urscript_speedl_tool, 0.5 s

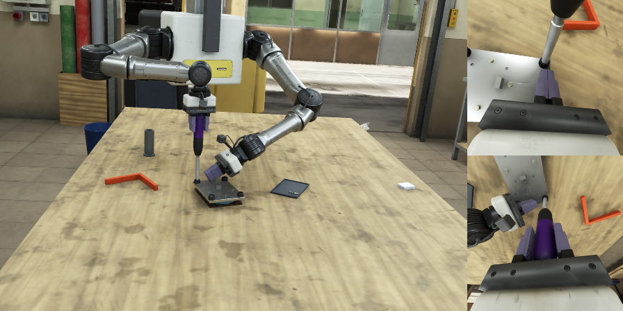R -88 411 1554, 1 100 0, -94 1 -35, 32. L -45 582 1573, -79 53 -30, -35 0 94, 0. Base. Camera 633, 2 31 95, 100 -6 0

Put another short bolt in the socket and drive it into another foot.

speedl(in_tool([0.000, 0.000, 0.004, 0.00, 0.00, 0.00]), a=5) # right
rq_move(255) # right
speedl(in_tool([0.000, 0.000, 0.000, 0.00, 0.00, 0.00]), a=5) # left
rq_move(243) # left
set_base([0.000, 0.000, 0.000])
